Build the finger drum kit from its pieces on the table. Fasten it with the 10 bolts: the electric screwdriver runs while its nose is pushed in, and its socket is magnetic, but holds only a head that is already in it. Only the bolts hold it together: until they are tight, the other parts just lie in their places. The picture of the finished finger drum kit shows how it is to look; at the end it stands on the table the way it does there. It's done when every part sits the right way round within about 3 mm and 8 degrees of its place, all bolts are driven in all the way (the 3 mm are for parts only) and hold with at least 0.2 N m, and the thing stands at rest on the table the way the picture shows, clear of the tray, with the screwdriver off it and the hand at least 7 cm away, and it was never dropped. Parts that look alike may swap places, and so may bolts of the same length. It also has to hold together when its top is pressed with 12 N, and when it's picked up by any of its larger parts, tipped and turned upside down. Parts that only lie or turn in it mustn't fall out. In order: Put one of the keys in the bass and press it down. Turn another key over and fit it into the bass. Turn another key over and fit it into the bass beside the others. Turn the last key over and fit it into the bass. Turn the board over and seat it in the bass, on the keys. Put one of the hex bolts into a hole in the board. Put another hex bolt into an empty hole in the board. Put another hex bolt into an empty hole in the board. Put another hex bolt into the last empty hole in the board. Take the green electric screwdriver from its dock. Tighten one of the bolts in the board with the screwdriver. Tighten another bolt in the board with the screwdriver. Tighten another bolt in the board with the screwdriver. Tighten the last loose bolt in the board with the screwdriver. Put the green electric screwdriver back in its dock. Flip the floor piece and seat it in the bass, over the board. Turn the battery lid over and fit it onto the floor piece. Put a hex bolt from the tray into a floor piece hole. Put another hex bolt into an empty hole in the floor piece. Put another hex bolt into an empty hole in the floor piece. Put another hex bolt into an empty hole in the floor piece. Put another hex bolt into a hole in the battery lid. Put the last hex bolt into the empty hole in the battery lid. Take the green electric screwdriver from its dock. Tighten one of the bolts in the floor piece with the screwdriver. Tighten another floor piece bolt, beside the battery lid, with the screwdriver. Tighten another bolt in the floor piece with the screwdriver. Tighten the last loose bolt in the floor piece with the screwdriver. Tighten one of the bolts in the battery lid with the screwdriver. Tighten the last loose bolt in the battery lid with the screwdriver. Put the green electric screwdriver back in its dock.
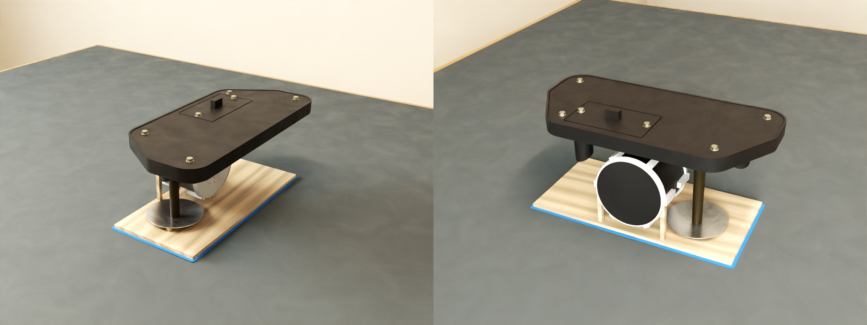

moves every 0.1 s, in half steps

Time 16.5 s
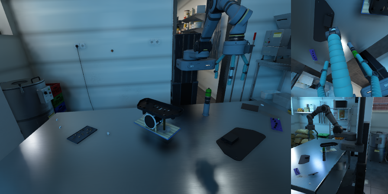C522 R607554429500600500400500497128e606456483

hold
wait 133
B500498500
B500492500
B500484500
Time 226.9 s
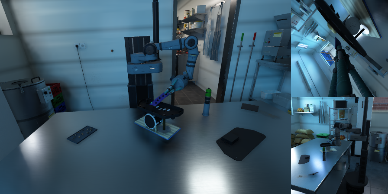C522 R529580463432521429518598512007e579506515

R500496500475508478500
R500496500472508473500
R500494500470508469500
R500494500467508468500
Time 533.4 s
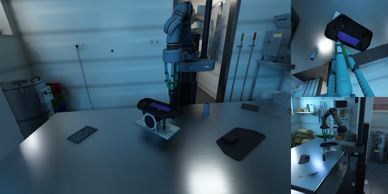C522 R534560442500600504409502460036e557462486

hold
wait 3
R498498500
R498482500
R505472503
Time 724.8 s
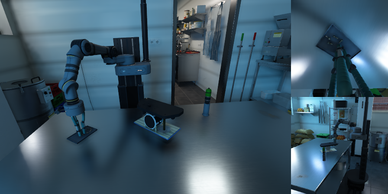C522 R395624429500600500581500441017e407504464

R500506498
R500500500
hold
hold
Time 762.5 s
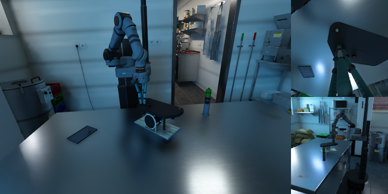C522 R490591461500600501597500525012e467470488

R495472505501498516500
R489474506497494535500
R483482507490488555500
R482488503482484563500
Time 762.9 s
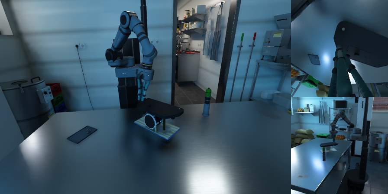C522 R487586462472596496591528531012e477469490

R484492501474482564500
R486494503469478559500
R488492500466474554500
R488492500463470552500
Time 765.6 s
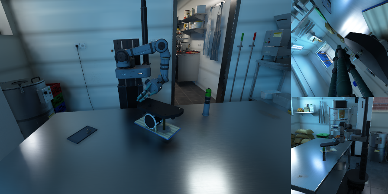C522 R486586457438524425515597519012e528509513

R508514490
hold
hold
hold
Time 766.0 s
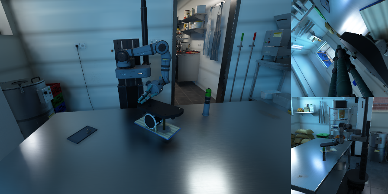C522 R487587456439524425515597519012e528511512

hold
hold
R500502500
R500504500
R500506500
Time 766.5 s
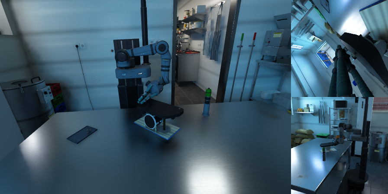C522 R487588456439524425515597519012e528511512

R500506500
R500506500
R500506500
R500506500
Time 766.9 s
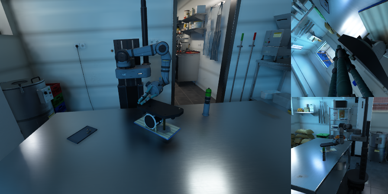C522 R487589456439524425515597519012e529513512

R500506500
R500508500
R500508500
R500500500
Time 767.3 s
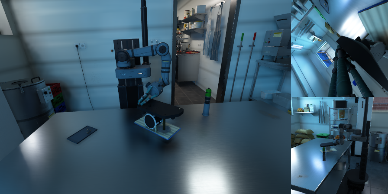C522 R487590456438523425515597518012e529514512

hold
hold
hold
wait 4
R500500500500500500514
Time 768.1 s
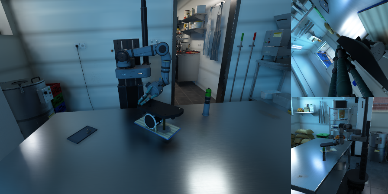C522 R487590456439524425515597519012e529514512

R500500500500500500505
hold
R500500498
hold
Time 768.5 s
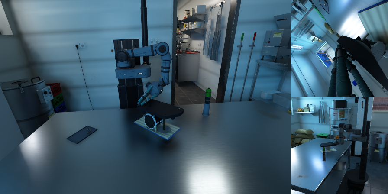C522 R487590456439524425515597519017e529514512

R500498500
R500494500
R497486505
R494478511
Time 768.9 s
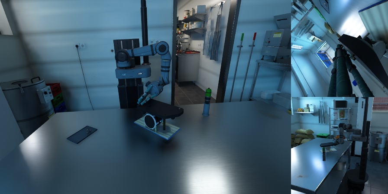C522 R487588456439524425515597519017e529512512

R488478521
R483482530
R483488530
R488492523
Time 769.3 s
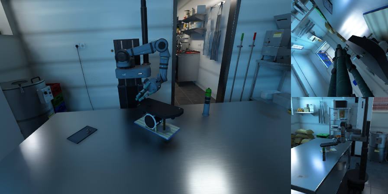C522 R484584462439524424515597519017e528508518

R492496512
hold
hold
hold
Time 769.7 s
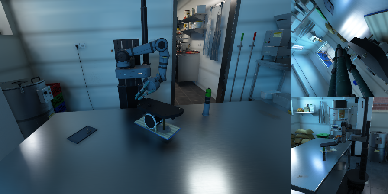C522 R483584463439524425515597519017e527507519

hold
hold
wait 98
R500492500498508490500
R500484500498516478500
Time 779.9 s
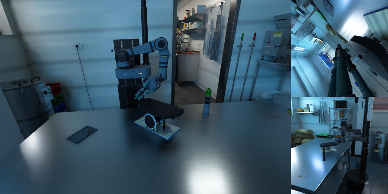C522 R483583463437527427521596517017e527506518

R500486498495530462500
R497494496490544449500
R499500496487550443500
R499502496485552444500e432450452
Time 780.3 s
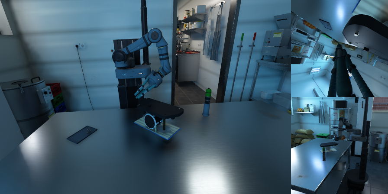C522 R483582463430548446558581497017e517492508

R500500498481554447500
R499500496482556449500
R503502495480558449500
R503502495480560451500
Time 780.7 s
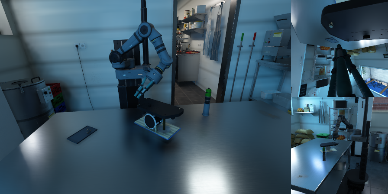C522 R483582462435569468575550456017e502483499

R503502495481564453500
R503502495481564455500
R503502495479566457500
R503500495480568459500
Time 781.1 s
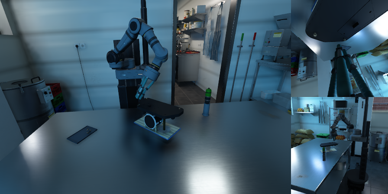C522 R484582461449585485554518417017e488478495

R505500493482572461500
R505502493485572464529
R504502491485574466500e438494496
R505500493486574468500
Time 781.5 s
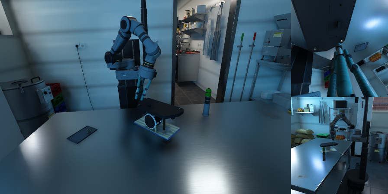C522 R485583459469595497502498400032e476475492

R505500493486576468500
R504500491488578470500
R504502489490580471500
R506504487491580473500
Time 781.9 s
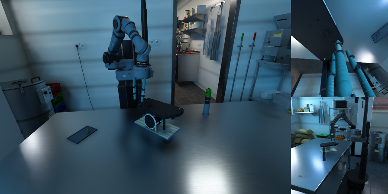C522 R486583457490599500444495417046e464474493

R504510489494566479500
R504516491497550484500
R503514495500528492500
Re492508502
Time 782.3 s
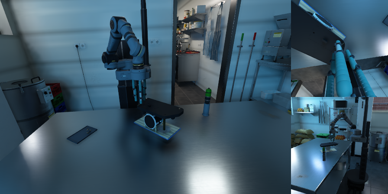C522 R487585455499600500421500439046e460475492

hold
hold
hold
hold
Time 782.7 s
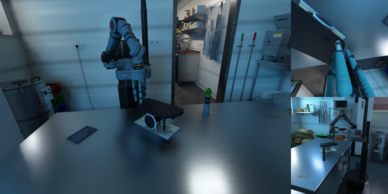C522 R487585455499600500421500439046e459475493

hold
hold
hold
R500500498
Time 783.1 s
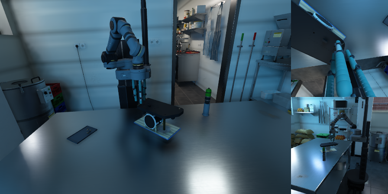C522 R487585455499600500421500439046e459475493

hold
hold
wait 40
R500502500500502500471
R500504498500508500500
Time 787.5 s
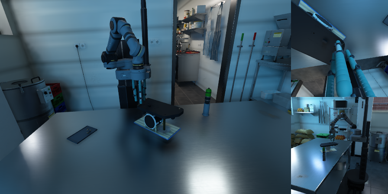C522 R487585455499600500420500440042e459475492

R498508498500512500500
R497510496498512498500
R499510496498512498500
R499510496500514500500
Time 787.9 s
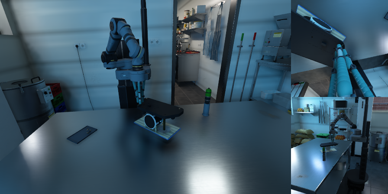C522 R486587455500600500415500448017e459476492

R499510496500512500500
R500508498500506500500
R498506500
R500508500
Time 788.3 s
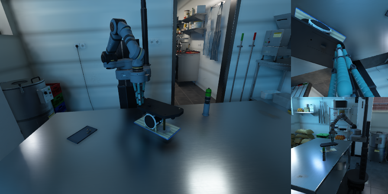C522 R486589454500600500413500452017e459477491

R500510500
R500508500
R500508500
R500508500
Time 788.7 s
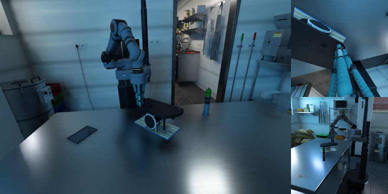C522 R486591454500600500413500451017e460479490

R500508500
R500500500
hold
hold
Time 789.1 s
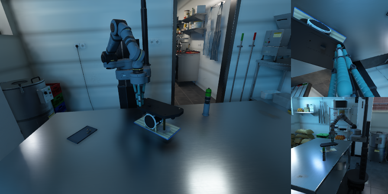C522 R486591454500600500413500451017e460479490

hold
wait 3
R500500500500500500490
R500502500
hold
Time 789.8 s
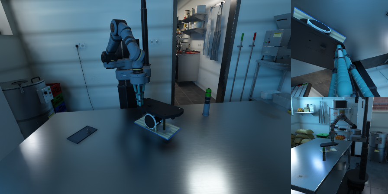C522 R486591454500600500413500451013e460479490

hold
hold
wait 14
R500500498
R498486498503502495500
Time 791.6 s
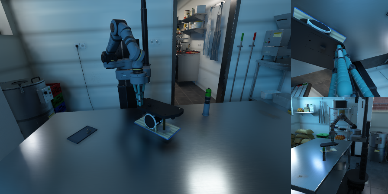C522 R486591454500600500413500451012e460479490

R496474499510506488500
R491476498521512473500
R491484498530518457500
R493490495531520447500
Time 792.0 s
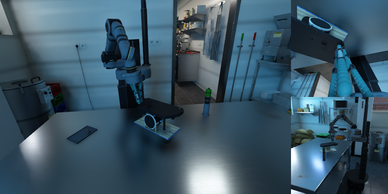C522 R485586454519597513411522461012e451478486

R495492495526520444500
R495492495521522441500
R497492494517526440500
R495494493511530441500
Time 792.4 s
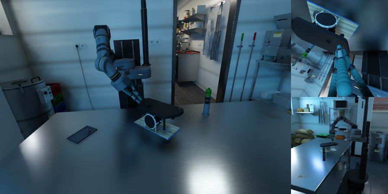C522 R484585453560577522425563482012e433487480

R494494491507532444500
R494492491506536446500e429564510
R492494489502540449500
R488496488497546454500
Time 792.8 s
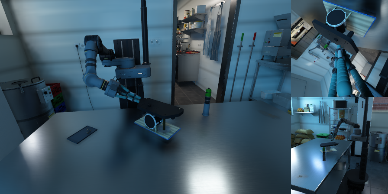C522 R483583451589546504454589501012e418500481

R488500488494550460500
R486504489493546473500
R484510491493538485500
R491508494497522493500
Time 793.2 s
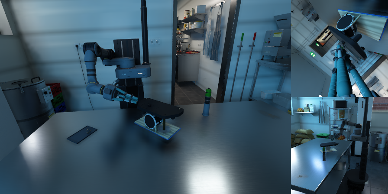C522 R479583448592525471476597507012e413509488

R498504498
R500502500
hold
hold
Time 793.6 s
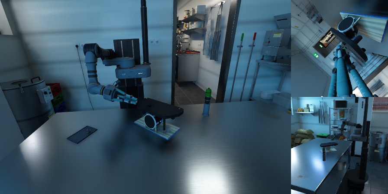C522 R479584448592524468477597508012e413510488

hold
hold
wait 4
R505502507
R514504518
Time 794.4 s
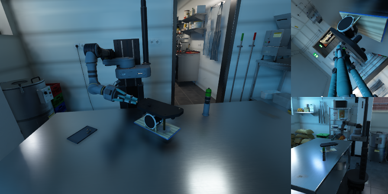C522 R480584449592524468477597508012e413510489

R519506527
R520510531
R517512525
R511514514500498500500
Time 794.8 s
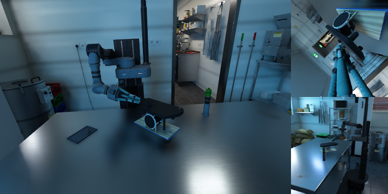C522 R484587454592524468477597508012e416511490

R505512507
hold
hold
hold
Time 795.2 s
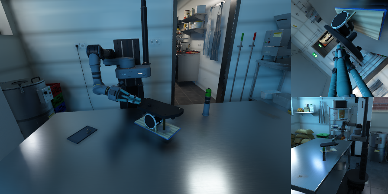C522 R484588455592524469477597508012e417512489

hold
hold
R500502500
R500504500
R500506500
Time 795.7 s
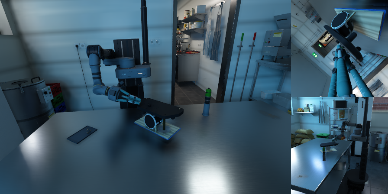C522 R484588455592524469477597508012e417513489

R500506500
R498506500
R498506500
R500506500
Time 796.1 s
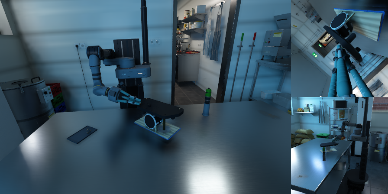C522 R484589455592524469478597508012e417514489

R500508500
R500496500
hold
R500498500
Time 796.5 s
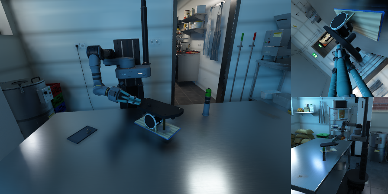C522 R484589455592524469477597508012e417513489

hold
hold
hold
hold
hold
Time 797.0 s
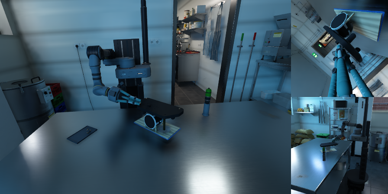C522 R484589455592524469477597508012e417514489

R502504500
R504504499
R504502499
R504502499
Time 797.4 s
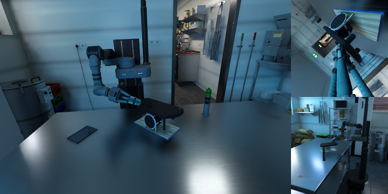C522 R484590455592524469477597508012e417514489

R506502499
R506502497
R504502497
R502502498
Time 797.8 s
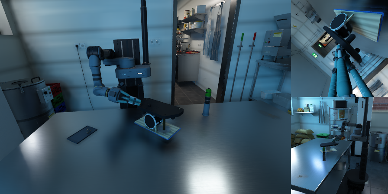C522 R484590455592524469477597508012e417514489

R500502498
R498502498
R496502499
R496502501
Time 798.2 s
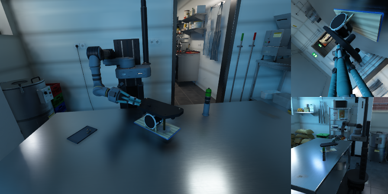C522 R484590455592524469478597508012e417515489

R494502501
R494502503
hold
R494502503
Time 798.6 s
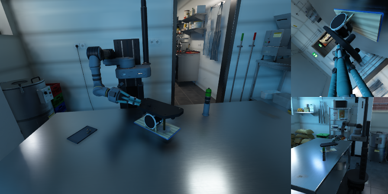C522 R484590455592523469478597508012e416515489

hold
R497502505
R499502504
R500502502
